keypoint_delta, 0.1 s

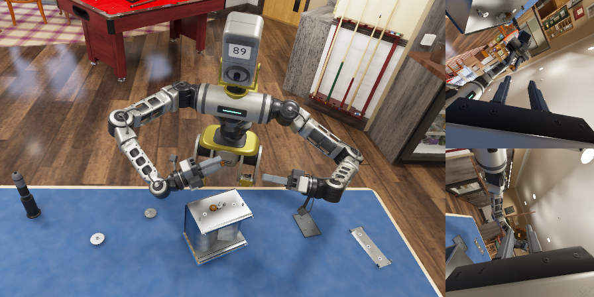R 59 676 746, 88 -31 35, -27 -95 -16, 25. L 212 668 686, -98 1 18, -13 -70 -70, 37. Base. Camera 1759, 7 63 77, 99 -11 0

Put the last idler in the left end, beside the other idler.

R506492485489514521512561525 L503501499500499499500499499 B500500500
